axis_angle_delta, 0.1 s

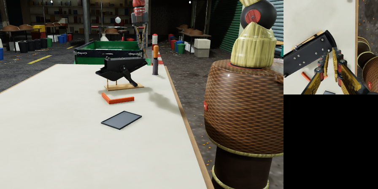R 497 -402 248, -9 3 -100, -99 6 9, 11. Base. Camera 461 969 400, 2 -95 -31, -100 -3 1

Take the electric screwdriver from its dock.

position: 0.0 0.2 0.1; rotation: 0.68 -0.70 0.20 0.1
base: 0.0 -0.9 0.0
